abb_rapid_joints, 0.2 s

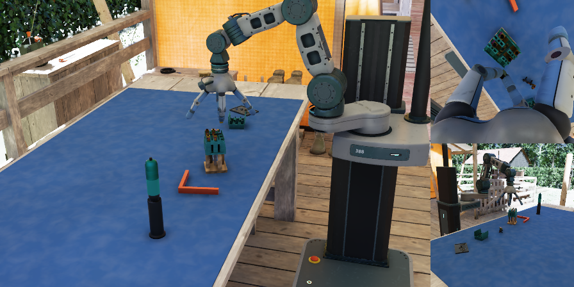R joints 53 40 14 108 0 59 63, 138 -492 189, -1 0 -100, -92 -39 1, 5, tips 0 -12 157, 112 0 148, 0 13 157, -112 0 148. Torso joints 570. Base. Camera 1767 15 823, -87 -28 -40, -30 95 -3
MoveAbsJ [52.8,40.5,13.6,107.6,0.4,58.8,63.5], vmax, fine, tool0;
g_MoveTo 5.4;
Set_thumb [0.0,-11.6,157.4];
Set_index [111.5,0.0,147.6];
Set_middle [0.0,12.7,157.3];
Set_ring [-111.5,0.0,147.9];
Set_torso [570.4];
Set_base [0.0,0.0,0.0];

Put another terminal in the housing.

MoveAbsJ [51.5,41.9,11.5,110.5,-0.6,55.6,64.4], vmax, fine, tool0;
g_MoveTo 0.0;
Set_thumb [0.0,-9.5,155.9];
Set_index [111.2,0.0,147.8];
Set_middle [0.0,7.9,155.1];
Set_ring [-111.2,0.0,148.2];
Set_base [-0.1,0.0,0.0];
